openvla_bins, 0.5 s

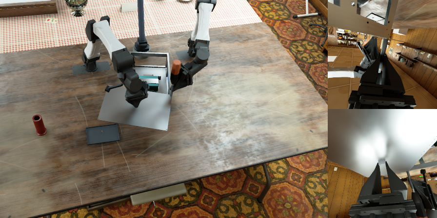R -126 -22 1509, 41 61 67, 11 -77 63, 17. L 43 -93 1555, -77 60 -23, 63 65 -43, 11. Camera 2071, 9 -62 -78

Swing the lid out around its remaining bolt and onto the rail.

128 128 128 128 128 128 24 128 128 128 127 138 140 31
